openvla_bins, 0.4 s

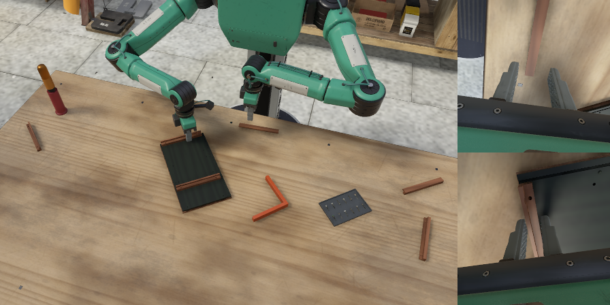R -155 -64 1469, 0 64 77, 35 72 -60, 19. L 86 -150 1464, 0 64 77, -23 75 -62, 40. Base. Camera 1122, 0 -64 -77

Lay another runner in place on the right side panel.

128 128 127 128 128 128 65 128 130 130 128 128 128 86 128 128 128
